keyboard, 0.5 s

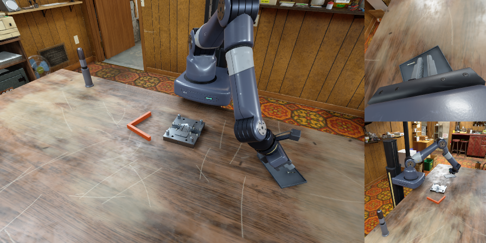R 355 512 463, 73 68 7, 5 4 -100, 12. Base. Camera 1318, 1 60 80, 100 -2 0

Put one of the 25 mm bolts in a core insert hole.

> d5 f14 s4 k1 q2
